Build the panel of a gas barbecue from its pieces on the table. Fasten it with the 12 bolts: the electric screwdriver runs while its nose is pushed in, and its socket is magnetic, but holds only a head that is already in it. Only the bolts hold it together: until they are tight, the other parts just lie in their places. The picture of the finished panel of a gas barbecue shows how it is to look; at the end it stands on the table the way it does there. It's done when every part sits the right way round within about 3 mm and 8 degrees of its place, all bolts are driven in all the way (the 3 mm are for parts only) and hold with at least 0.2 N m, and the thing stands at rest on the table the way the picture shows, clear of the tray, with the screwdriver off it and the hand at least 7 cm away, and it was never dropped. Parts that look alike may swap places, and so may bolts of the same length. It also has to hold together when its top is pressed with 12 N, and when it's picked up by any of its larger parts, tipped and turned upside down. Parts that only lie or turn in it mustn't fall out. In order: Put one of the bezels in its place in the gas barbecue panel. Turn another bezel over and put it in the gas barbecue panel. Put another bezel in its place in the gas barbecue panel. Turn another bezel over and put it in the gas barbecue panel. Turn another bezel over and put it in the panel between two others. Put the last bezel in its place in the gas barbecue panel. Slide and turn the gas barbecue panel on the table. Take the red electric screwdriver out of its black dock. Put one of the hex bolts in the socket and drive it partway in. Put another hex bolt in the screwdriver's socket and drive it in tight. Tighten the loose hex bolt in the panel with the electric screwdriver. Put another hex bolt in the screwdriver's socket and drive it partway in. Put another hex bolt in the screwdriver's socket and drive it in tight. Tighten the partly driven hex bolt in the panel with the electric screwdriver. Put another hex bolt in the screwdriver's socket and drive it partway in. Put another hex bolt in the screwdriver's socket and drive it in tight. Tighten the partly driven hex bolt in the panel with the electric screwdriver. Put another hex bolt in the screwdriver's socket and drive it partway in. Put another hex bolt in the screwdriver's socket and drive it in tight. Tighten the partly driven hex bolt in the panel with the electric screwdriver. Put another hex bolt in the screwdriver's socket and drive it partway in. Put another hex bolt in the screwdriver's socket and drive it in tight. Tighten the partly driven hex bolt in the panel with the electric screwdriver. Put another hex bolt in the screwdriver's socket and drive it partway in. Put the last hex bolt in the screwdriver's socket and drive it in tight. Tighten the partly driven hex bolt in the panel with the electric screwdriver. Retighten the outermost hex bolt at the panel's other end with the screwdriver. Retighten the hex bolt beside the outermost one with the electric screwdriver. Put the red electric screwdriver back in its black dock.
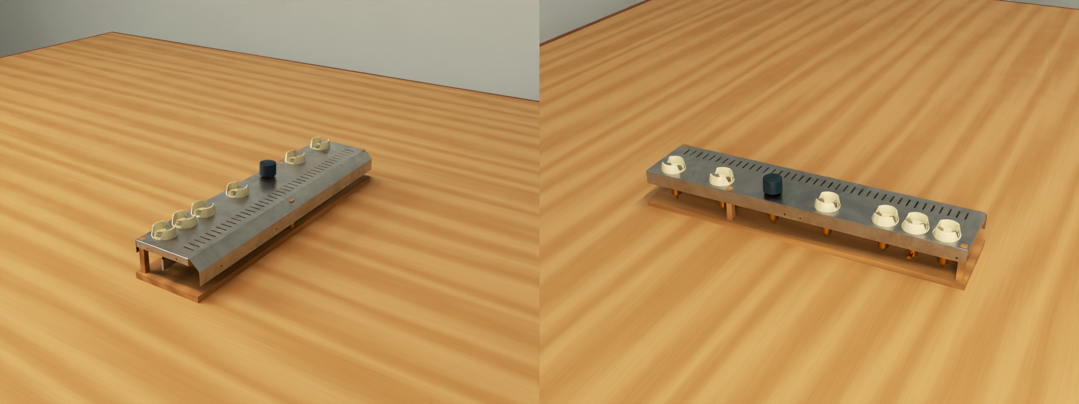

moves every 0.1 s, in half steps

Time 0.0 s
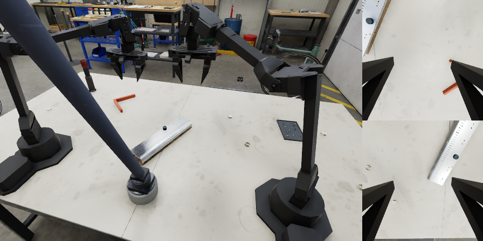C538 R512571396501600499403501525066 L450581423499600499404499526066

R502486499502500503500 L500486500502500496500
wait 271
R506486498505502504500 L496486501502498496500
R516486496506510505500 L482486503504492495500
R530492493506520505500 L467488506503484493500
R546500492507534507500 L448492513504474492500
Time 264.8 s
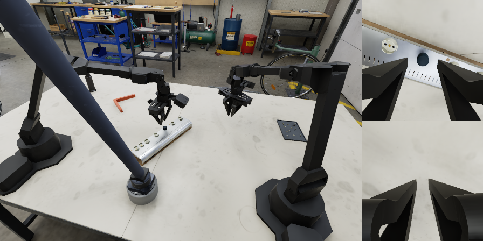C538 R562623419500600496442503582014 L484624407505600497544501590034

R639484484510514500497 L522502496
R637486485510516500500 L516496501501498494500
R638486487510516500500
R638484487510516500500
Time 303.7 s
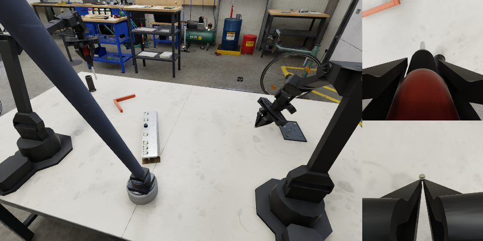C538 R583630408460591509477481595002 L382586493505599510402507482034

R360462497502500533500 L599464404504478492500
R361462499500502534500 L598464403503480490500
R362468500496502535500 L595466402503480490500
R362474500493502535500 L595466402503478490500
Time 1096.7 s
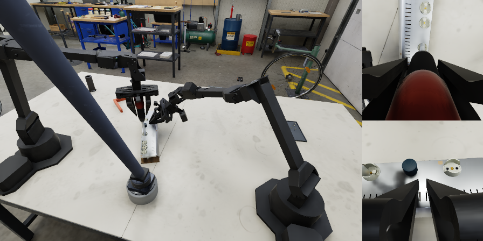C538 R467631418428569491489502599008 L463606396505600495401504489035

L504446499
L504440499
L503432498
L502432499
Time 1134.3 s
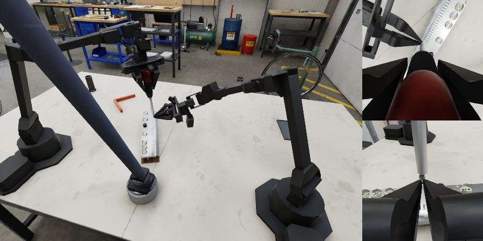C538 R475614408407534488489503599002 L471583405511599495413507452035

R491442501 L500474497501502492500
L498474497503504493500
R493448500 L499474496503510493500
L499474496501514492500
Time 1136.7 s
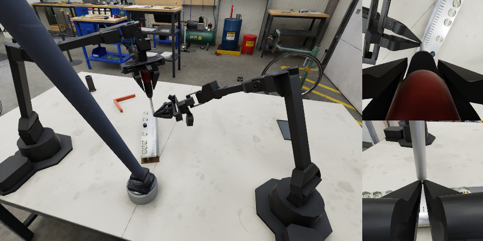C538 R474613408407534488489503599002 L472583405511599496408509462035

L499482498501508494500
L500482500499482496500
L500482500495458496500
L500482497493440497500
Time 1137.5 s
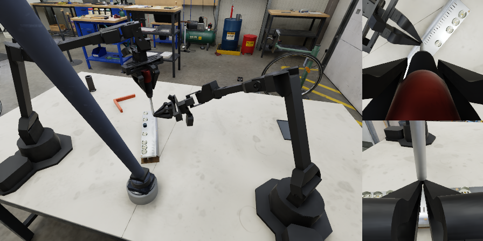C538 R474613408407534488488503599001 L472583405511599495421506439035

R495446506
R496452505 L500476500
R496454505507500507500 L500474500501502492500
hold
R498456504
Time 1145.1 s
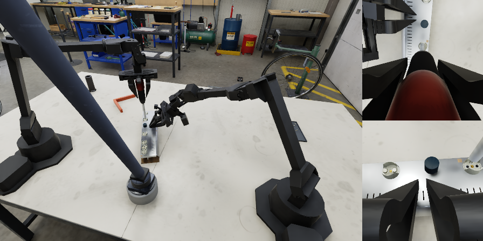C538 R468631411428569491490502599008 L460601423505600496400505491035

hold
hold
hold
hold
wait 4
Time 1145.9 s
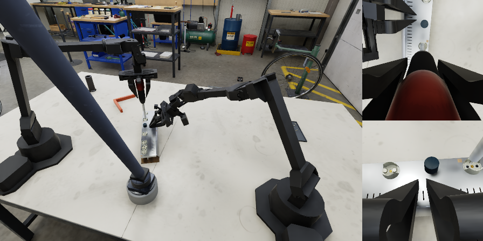C538 R468631411428569491490502599008 L460601423505600496400505491035

hold
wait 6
L500470503
L498478504
L497488507503498493500
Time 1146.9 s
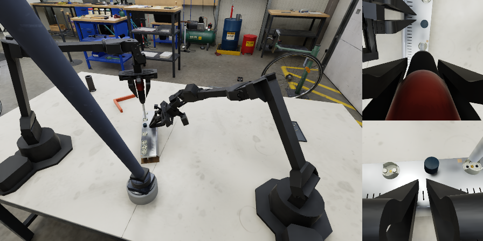C538 R468631411428569491490502599008 L460601423505600496400505491035

L497492507
hold
hold
L501480502504500495500
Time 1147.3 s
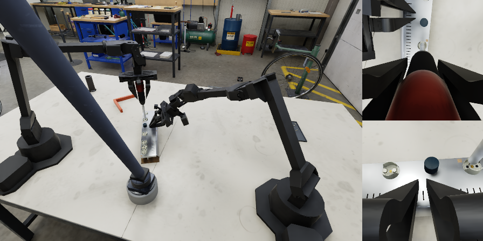C538 R468631411428569491490502599008 L460603423505600496401505491035

L501478502
hold
hold
hold
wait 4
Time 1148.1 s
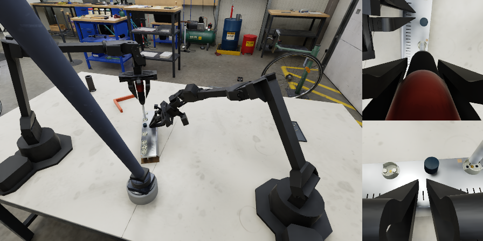C538 R468631411428569491490502599008 L460603423505600496401504491035

hold
hold
hold
hold
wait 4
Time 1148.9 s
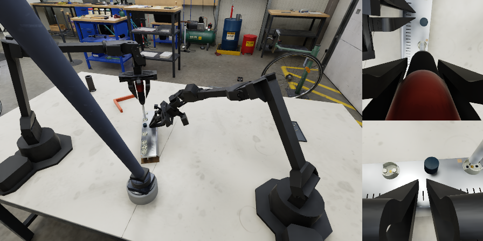C538 R468631411428569491490502599009 L460603423505600496401504491035

hold
hold
hold
hold
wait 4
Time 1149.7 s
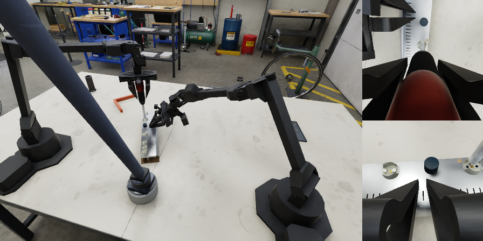C538 R468631411428569491490502599009 L460603423505600496401504491035

hold
L503478498
L504480495503500493500
L504480492
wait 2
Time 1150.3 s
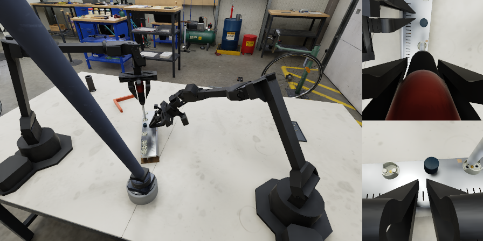C538 R468631411428569491490502599009 L460603423505600496401504490035

hold
hold
hold
hold
hold
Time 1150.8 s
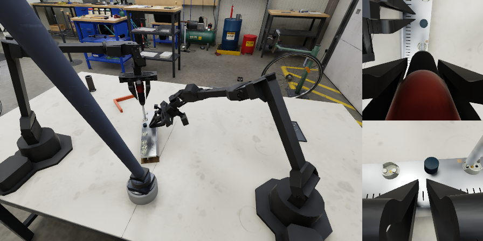C538 R468631411428569491490502599009 L460603423505600496401504491035

hold
hold
hold
hold
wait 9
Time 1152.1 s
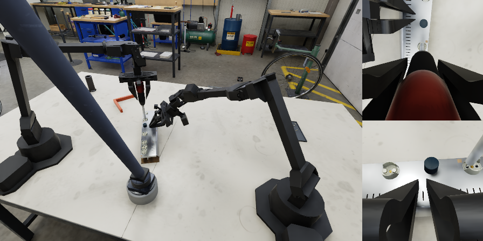C538 R468631411428569491490502599009 L460603423505600496401504491035

hold
hold
hold
hold
hold
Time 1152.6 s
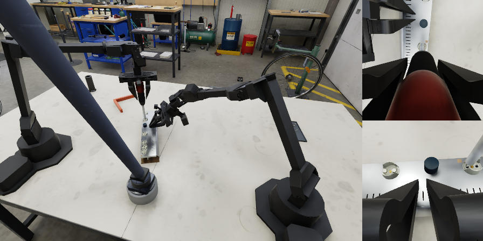C538 R468631411428569491490502599009 L460603423505600496401504491035

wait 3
L504478499
L503482500
L502486503
hold
hold
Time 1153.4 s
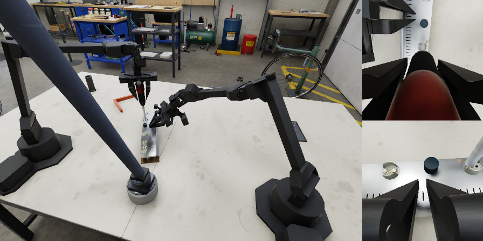C538 R468631411428569491490502599009 L460604423505600497401505491035

hold
hold
hold
hold
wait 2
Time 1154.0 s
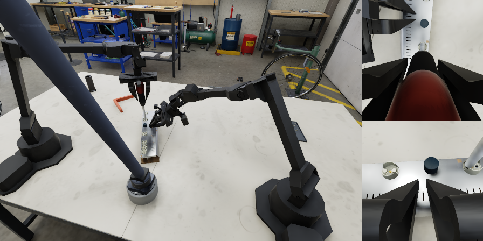C538 R468631411428569491490502599009 L460604423505600497401505491035

hold
hold
hold
hold
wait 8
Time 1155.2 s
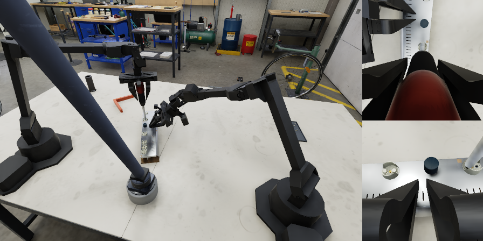C538 R468631411428569491490502599009 L460604423505600497401505491035

hold
hold
hold
hold
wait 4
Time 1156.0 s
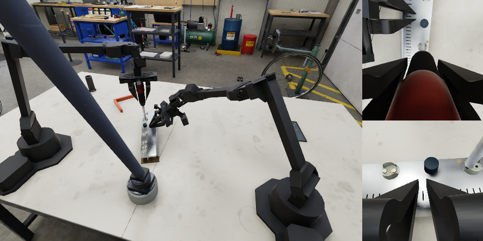C538 R468631411428569491490502599009 L460604423505600497401505491035

L500482503
L501484504
L501486504
L501484504
hold
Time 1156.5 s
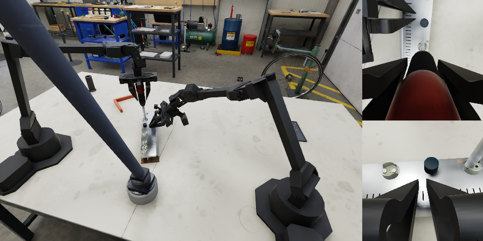C538 R468631411428569491490502599009 L460605423505600497401505491035

hold
hold
hold
hold
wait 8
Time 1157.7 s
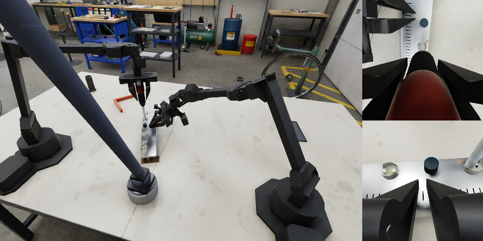C538 R468631411428569491490502599009 L460605423505600497401505491035

hold
hold
hold
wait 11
R497496500 L501484502
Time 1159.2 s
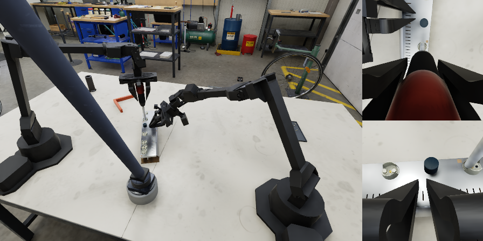C538 R468631411428569491490502599009 L460605423505600497401505491035

R499504498502498499500 L501490502500500497500
R500514497500498497500 L500500500500500500500
R504524495499498496500 L498510501500500503500
R505530494498498494500 L496516501498500504500
L496518501
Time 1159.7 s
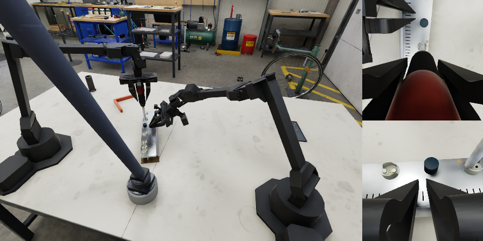C538 R468631411428569491490502599008 L460606423505600496401505491035

R506530491
hold
hold
hold
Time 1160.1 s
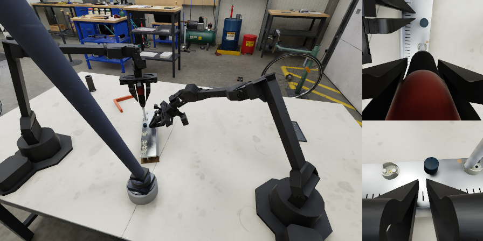C538 R468631411428569491490502599008 L460606423505600496401505491035

L497498500500500500500
L500472500503500493500
L503454500505500489500
L503446500
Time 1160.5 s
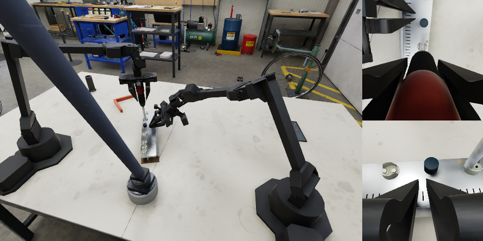C538 R468631411428569491490502599008 L460605423505600497401505491035

L506442501
L504432499
L503430500
L503432500
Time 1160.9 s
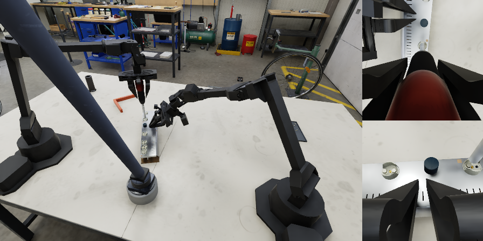C538 R468631411428569491490502599008 L460601423505600496401505491035

L503438500
hold
hold
hold
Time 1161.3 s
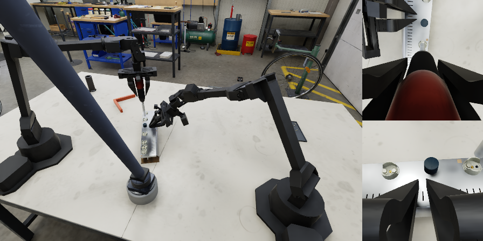C538 R468631411428569491490502599008 L460599423505600496401505491035

hold
hold
hold
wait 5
L502460499
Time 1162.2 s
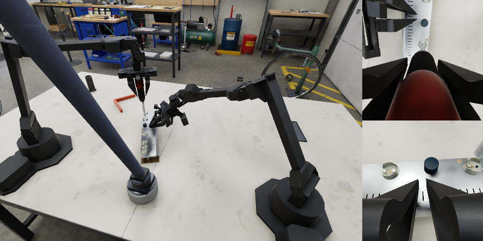C538 R468631411428569491490502599008 L460599423505600496401505491035

hold
hold
hold
hold
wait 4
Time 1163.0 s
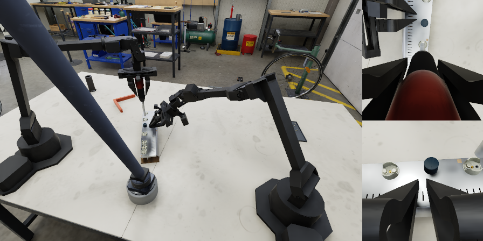C538 R468631411428569491490502599008 L460599423505600496401505491035

hold
hold
hold
hold
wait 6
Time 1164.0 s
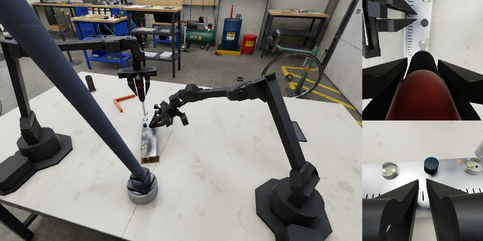C538 R468631411428569491490502599008 L460599423505600497401505491035

hold
hold
hold
hold
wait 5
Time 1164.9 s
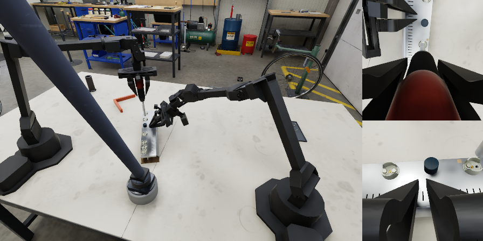C538 R468631411428569491490502599008 L460599423505600497401505491035

hold
hold
hold
hold
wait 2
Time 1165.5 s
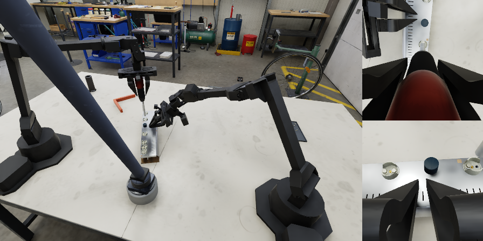C538 R468631411428569491490502599008 L460599423506600497401505491035

hold
hold
hold
hold
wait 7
